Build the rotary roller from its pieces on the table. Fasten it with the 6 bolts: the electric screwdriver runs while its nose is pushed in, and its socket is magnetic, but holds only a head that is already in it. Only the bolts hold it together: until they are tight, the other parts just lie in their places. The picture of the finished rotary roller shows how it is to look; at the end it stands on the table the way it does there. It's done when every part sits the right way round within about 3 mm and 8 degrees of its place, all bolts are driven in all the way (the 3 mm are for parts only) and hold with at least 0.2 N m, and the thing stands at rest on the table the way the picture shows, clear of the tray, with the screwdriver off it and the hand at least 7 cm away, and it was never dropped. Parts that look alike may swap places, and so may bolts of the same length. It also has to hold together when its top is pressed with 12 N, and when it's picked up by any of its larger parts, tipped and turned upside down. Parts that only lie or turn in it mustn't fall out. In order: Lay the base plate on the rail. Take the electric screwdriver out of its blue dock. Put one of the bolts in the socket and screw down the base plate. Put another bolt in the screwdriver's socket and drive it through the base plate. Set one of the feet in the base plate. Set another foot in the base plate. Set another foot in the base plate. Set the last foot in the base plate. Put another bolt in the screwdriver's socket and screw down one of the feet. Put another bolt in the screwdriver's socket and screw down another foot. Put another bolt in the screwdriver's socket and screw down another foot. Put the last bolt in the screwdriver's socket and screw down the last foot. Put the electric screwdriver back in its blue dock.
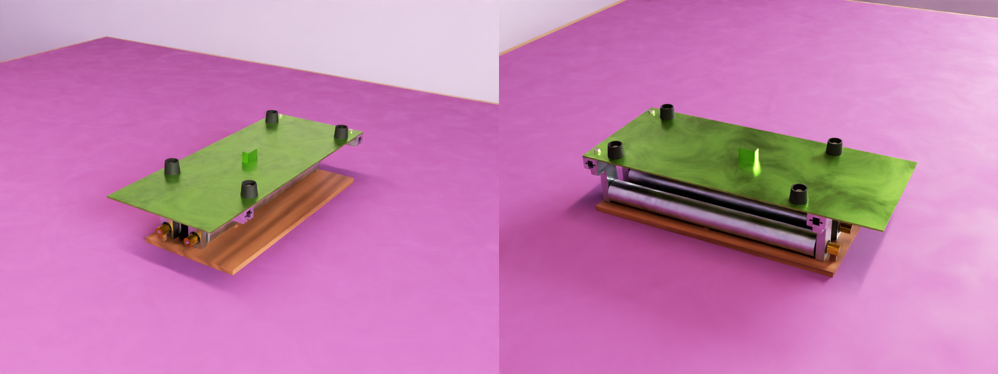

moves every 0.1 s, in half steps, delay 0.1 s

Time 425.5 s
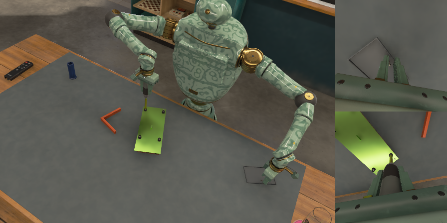C545 R500739521502600500416501554033e452670576 L652787424501600501423501436013e682701483

Re502494498
hold
R500506500
R500510500
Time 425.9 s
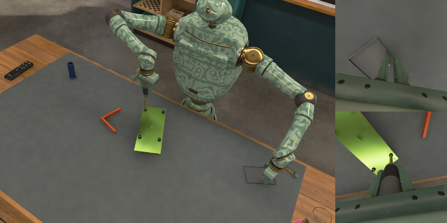C545 R500739521502600500416501554033e453669576 L652787424501600501423501436013e681700483

hold
hold
hold
R500508502
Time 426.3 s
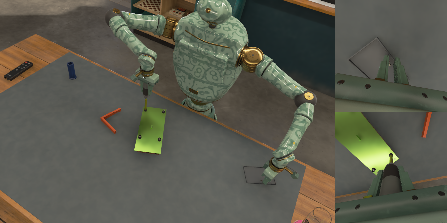C545 R500740521502600501416501554033e453669576 L652787424501600501423501436013e681701483

hold
hold
hold
hold
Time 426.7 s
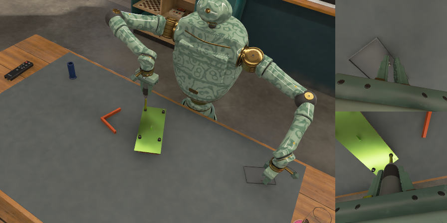C545 R500740521502600500416501554033e453669576 L652787424501600501423501436013e681700483

hold
R502508502
hold
hold
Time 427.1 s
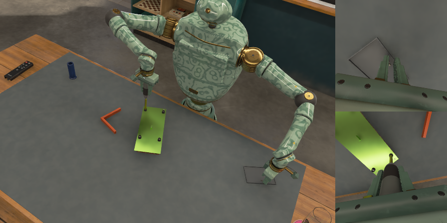C545 R500740521501600500416501554033e453669576 L652787424501600501423501436013e681700483

hold
hold
R500508500
hold
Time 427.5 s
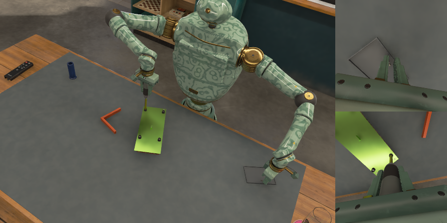C545 R500740521501600500416501554033e453669576 L652787424501600501423501436013e681700483

hold
hold
hold
hold
